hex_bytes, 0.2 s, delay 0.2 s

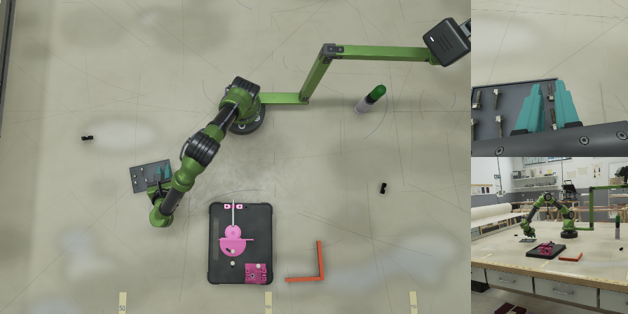R -242 1318 194, -10 63 77, 97 -12 23, 19. Camera 1364, 1 98 18, 100 -1 0

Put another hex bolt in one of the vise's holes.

7DF800862800800800CD5
